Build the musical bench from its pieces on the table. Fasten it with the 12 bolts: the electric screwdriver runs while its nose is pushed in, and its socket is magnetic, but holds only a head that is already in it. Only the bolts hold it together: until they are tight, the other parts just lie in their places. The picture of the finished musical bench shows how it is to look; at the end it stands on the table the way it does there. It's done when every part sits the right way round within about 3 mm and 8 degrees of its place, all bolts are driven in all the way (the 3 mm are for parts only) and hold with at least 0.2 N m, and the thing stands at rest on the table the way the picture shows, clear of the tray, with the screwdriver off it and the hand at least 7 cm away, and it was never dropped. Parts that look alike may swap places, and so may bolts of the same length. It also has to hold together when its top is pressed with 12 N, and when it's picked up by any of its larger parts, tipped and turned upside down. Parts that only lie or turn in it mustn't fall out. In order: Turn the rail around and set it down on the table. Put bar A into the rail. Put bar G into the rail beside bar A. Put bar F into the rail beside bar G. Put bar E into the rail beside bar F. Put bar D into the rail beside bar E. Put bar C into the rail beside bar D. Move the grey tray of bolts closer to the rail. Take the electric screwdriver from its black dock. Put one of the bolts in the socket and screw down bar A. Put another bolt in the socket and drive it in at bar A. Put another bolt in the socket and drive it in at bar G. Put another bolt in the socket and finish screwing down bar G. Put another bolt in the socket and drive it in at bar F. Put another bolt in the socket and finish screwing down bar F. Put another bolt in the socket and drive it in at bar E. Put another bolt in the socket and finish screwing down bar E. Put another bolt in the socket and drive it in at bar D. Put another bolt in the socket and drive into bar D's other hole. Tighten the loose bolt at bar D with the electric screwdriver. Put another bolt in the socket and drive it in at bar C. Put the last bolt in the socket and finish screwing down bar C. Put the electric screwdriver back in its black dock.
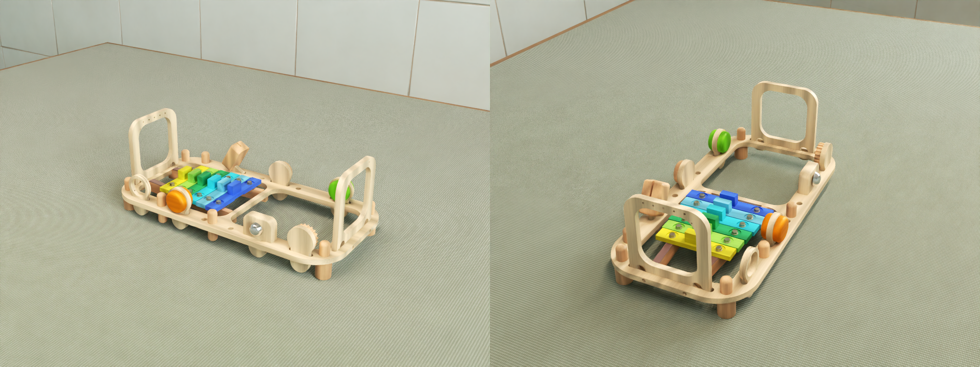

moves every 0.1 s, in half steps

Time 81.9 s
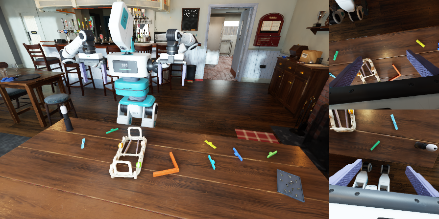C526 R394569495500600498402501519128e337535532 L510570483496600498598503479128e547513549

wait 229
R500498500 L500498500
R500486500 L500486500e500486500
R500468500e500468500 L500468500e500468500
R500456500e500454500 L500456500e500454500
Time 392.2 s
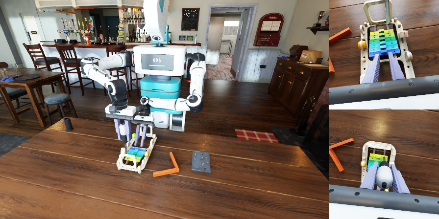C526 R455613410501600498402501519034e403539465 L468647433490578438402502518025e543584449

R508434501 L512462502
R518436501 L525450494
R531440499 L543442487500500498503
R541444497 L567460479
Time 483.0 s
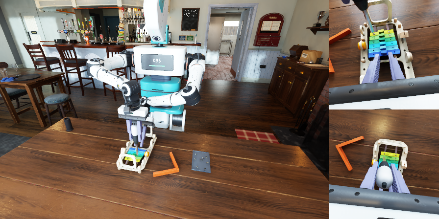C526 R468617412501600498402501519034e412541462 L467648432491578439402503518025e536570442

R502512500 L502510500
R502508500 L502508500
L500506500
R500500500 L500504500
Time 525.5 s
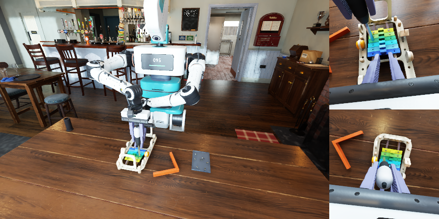C526 R469623416501600499402501519034e411543462 L467651432490578438402502518025e535569442

R500510500
R500510500
R500510500
hold
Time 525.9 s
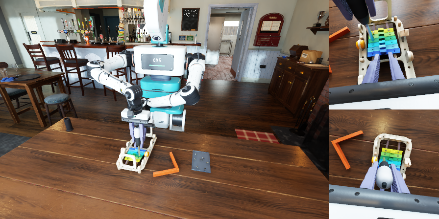C526 R469624416501600499402501519034e411543462 L467651432490578438402502518025e535569442

hold
R500508498
hold
R500508500
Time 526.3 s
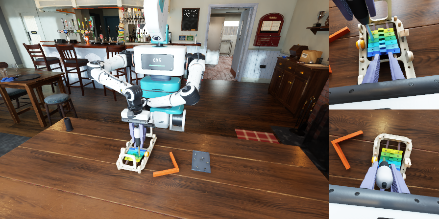C526 R469624416501600499402501519034e411544462 L467651432490578438402502518025e535569442

hold
R500508500
hold
hold
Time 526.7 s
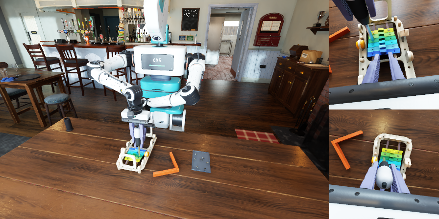C526 R469624416501600499402501519034e411544462 L467651432490578438402502518025e535569442

R500508500
hold
hold
hold
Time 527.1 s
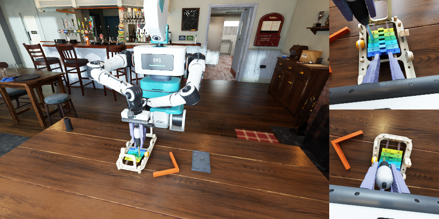C526 R469624416501600499402501519034e411544462 L467651432490578438402502518025e535569442

hold
hold
hold
hold
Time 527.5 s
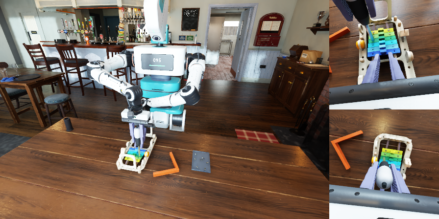C526 R469624416501600499402501519034e411544462 L467651432490578438402502518025e535569442

hold
hold
hold
hold
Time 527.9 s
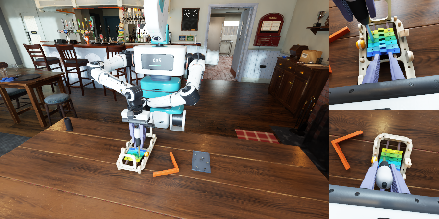C526 R469624416501600499402501519034e411544462 L467651432490578438402502518025e535569442

hold
hold
hold
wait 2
R500508500
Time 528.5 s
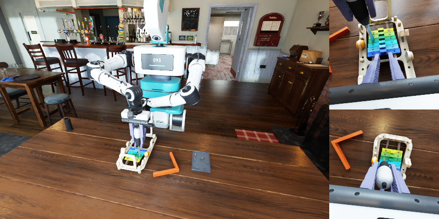C526 R469624416501600499402501519034e411544462 L467651432490578438402502518025e535569442

hold
hold
hold
R500508500
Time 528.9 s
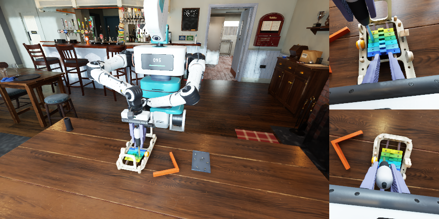C526 R469625416501600499402501519034e411544462 L467651432490578438402502518025e535569442

hold
hold
hold
R500508500
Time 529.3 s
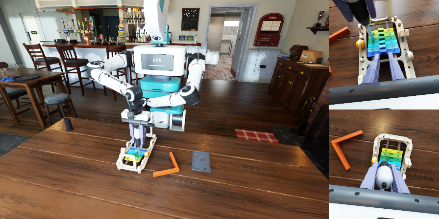C526 R469625416501600499402501519034e411544462 L467651432490578438402502518025e535569442

hold
hold
R500508498
hold
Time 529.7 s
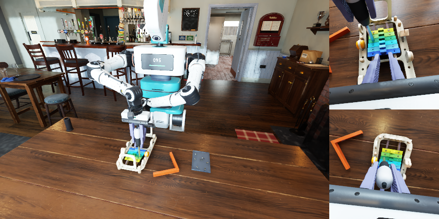C526 R469625416501600499402501519034e411544462 L467651432490578438402502518025e535569442

R500508500
hold
hold
hold
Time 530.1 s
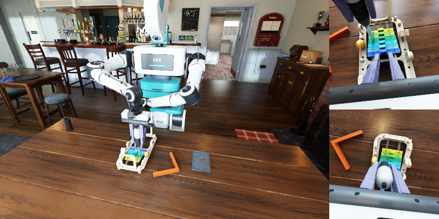C526 R469625416501600499402501519034e411544462 L467651432490578438402502518025e535569442

hold
R500510500
hold
hold
hold
hold
R500510500
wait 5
R500506500
R498502498
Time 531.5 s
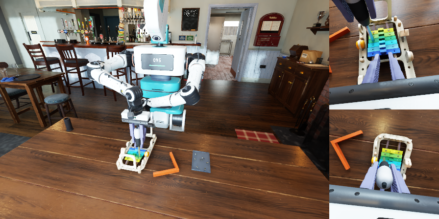C526 R469625416501600499402501519034e411544462 L467651432490578438402502518025e535569442

R498498498
R498496498
R500494498e500490500
R500488498
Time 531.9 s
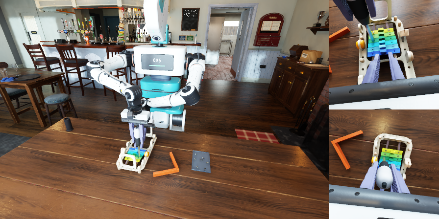C526 R469624416501600499402501519034e411543462 L467651432490578438402502518025e535569442

R499480494
R498472489
R499482494
hold
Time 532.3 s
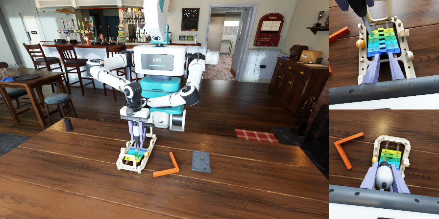C526 R469620415501600499402501519034e411541462 L467651432490578438402502518025e535569442

R500498498
hold
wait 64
R500496500 L502502500
R498476500 L504492503
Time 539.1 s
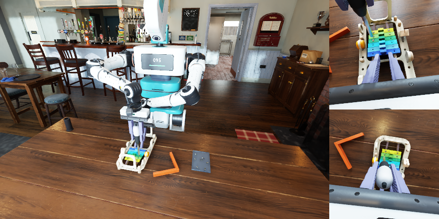C526 R469620415501600499402501519034e411541462 L467651432490578438402502518025e535569442

R498454500 L505480505
R500440500 L506470503
R502434500 L508464501
R509430493e511460498 L521454498505496507500
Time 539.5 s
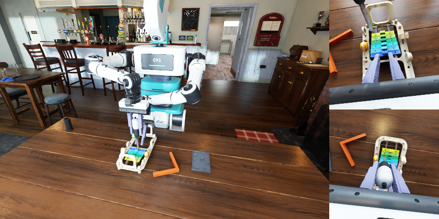C526 R469608414501600499402501519034e410535462 L469645433490578438402502518025e536566441

R514430488 L537446496513488517503
R521432485 L558458492527474531500
R523436484 L573476488541460546497
R521444485 L577490489548452549500
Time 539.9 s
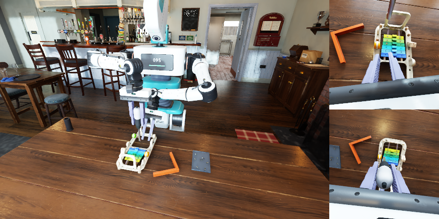C526 R473593411501600499402501519034e416528461 L480636432482586453403478497028e561563438

R516454489 L573498490553450546492
R507474493 L568502492556448540500
L570504494559448537500
L572504494560448531500
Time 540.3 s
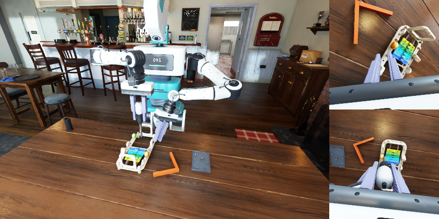C526 R475587410501600499402501519034e419525461 L495636432466592482425461447020e592562448

L572502492563446523495
L577500491566448518500
L583498488563452513500
R500498500 L588498487549462509500
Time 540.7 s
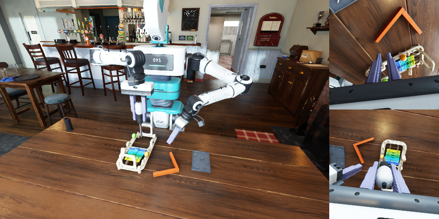C526 R475587410501600499402501519034e419525461 L511635430454588510459489410015e607558458

L592498488534476504496e537480533
L594500484518488501500
L595502480
L593510480
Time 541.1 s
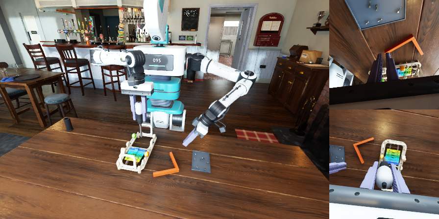C526 R475587410501600499402501519034e419526461 L532634426451585518470503405011e615555466

L587520479
L570542482
L553562487500500500503
L536562492
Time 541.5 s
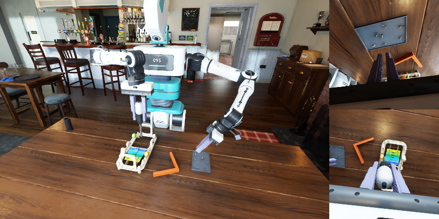C526 R475587410501600499402501519034e419525461 L548643422450585518470503405011e617556469

L521546496
L511524498
L502508500498500498495
L500500500
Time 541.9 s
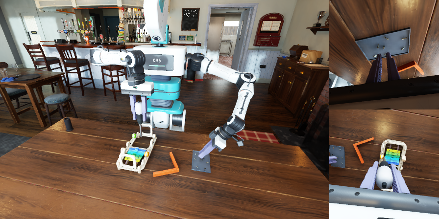C526 R475587410501600499402501519034e419525461 L551650422451585518470503405014e616558469

hold
hold
hold
hold
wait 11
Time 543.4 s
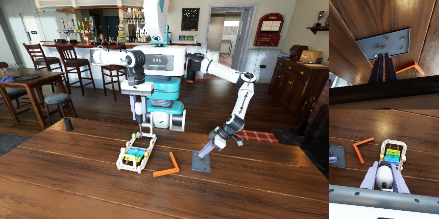C526 R475587410501600499402501519034e419526461 L551650422451585518470503405007e617558469

L498510498500506500500
L496524497500512500500e483510481
L496526499500510500500
L498520500500504500500
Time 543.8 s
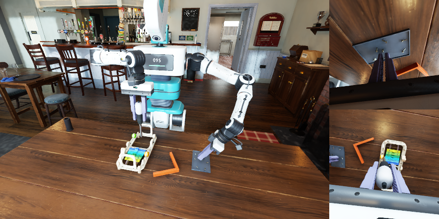C526 R475587410501600499402501519034e419525461 L551654421452585521464503407007e614560466

L500514500500502500500
L500508500
L498506500
L500506500
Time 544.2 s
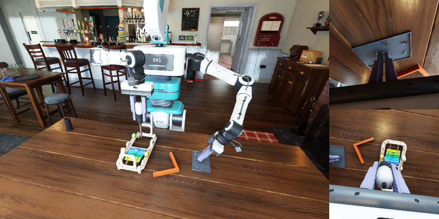C526 R475587410501600499402501519034e419525461 L550656421452585521463503407007e613561466

hold
hold
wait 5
L500502500500500500494
hold
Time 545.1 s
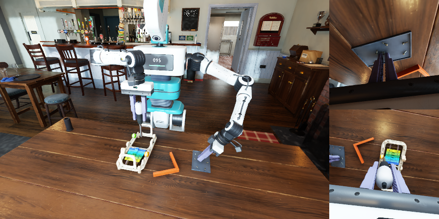C526 R475587410501600499402501519034e419525461 L550656421452585521463503407007e613561466

hold
hold
hold
hold
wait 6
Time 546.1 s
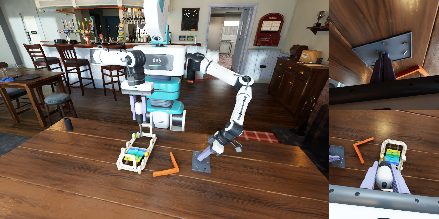C526 R475587410501600499402501519034e419525461 L551656421452585521463503407002e613561466

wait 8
L498498500
L489480502
L475458502
L457440503
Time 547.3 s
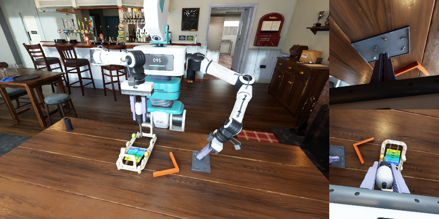C526 R475587410501600499402501519034e419525461 L548652421452585521463502407002e614560466

L438434507
L419448508
L407464512e475496467
L400470513
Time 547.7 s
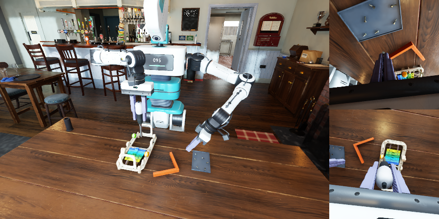C526 R475587410501600499402501519034e419526461 L531640424453585521463503407002e611557462

L401470509496504501500
L412476505471518501500
L425482501447534501500
L436484495431546498500
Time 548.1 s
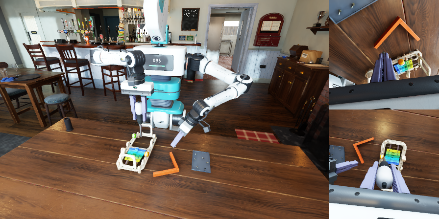C526 R475587410501600499402501519034e419526461 L513636425454588513454489412002e605558456

L446486493426552493500
L452488494425552485500
L455486492427552477500
L457486490428550469500
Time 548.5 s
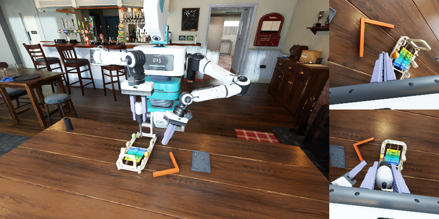C526 R475587410501600499402501519034e419526461 L501634422461589475420454461002e601559452

L457484490429548463500
L453480490430546457500e417512453
L449478491433542454500
R501506506 L440476496441536453500
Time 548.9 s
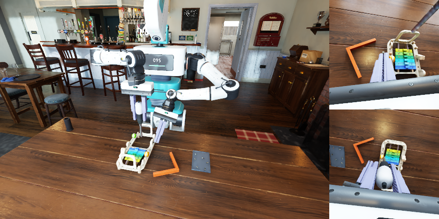C526 R475587410501600499402501519034e419525461 L492629418473577442404477514002e582562443

R504514515 L436474497453528457500
R503516517e489500502 L441480500474514473500
R503514517 L453486504492504490500
R505514517 L475492504
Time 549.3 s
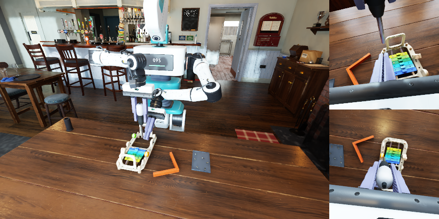C526 R476590413501600499402501519034e417526461 L479624418480567428404503529002e560563438

R504514515
R503508509
R501500504
hold
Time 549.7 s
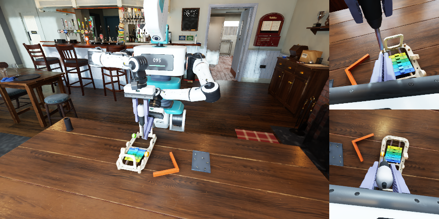C526 R476592415501600499402501519034e416527461 L478624418479567428405502530002e560563438

hold
hold
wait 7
R500500500500504500500
R499498504500518500500
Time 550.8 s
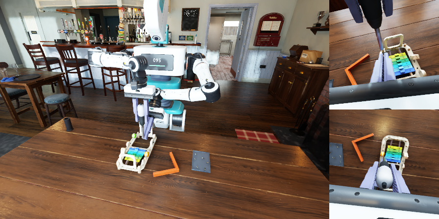C526 R476592415501600499403501522034e416527461 L478624418479567429404502530002e560563438

R501498508500534500500
R500496510500542500500
R498496512500540500500
R499498508500526500500
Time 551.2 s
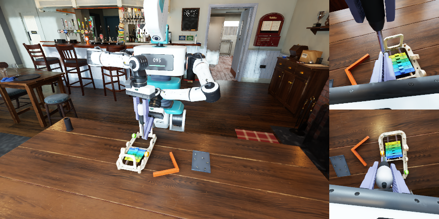C526 R476592417500600498413501549034e415527462 L478624418479567429404502530002e560563438

R499502504500510500500
hold
R502502500
R502502500
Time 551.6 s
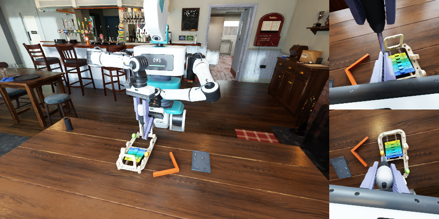C526 R476593418500600499414501551034e414527462 L478624418479567429404502530002e560563438

R500502500
R500502500
R500502500
hold
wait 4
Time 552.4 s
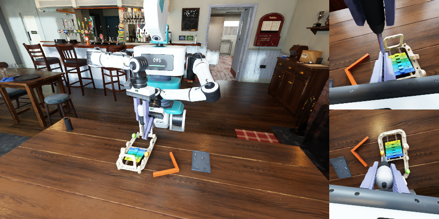C526 R476593417500600499414501551034e414527462 L478624418479567429405502530002e560563438

hold
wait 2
R500498500500498500500
R500500500500494500500e502492500
R500500500500500500500
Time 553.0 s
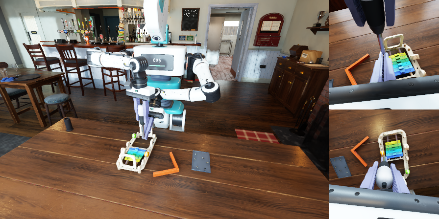C526 R476593417501600499413501549034e414527462 L479624418479567429404502530002e560563438

R502500500500510502500
hold
R500498500500500500500
R500498502500496498500
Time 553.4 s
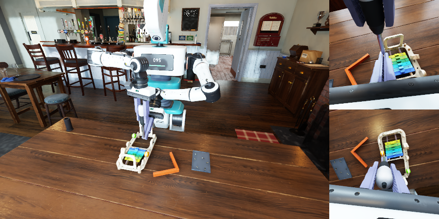C526 R477594417500600499415500553034e415526462 L479624418479567429404502530002e560563438

hold
hold
R500500500500500500500
hold
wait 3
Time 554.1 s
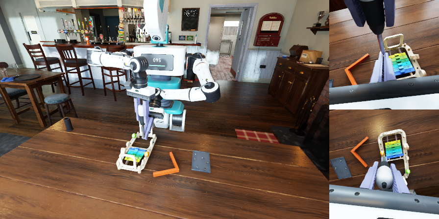C526 R476594418500600498414501551034e415526462 L478624418479567429404502530002e560563438

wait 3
R500498500 L500500500500500500523
R500496500
R500494500
hold
hold
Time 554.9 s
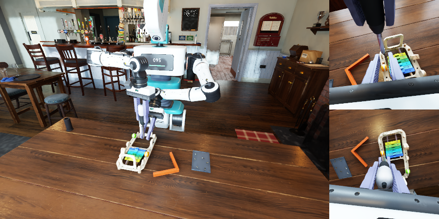C526 R476593417500600498414501551034e415526462 L478624418479567429404502530025e560563438

hold
hold
hold
hold
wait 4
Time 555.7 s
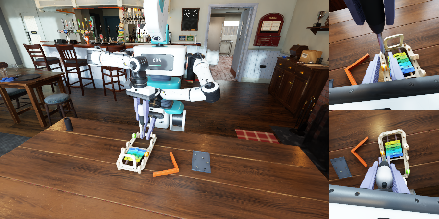C526 R476593417500600498414501551034e415526462 L478624418479567429404502530025e560563438

R498496498500498500500 L502492511
R491492492500496500500 L504484525
R475500494500490500500 L488500536506496499500
R455516500500480500500 L462532542515488496500
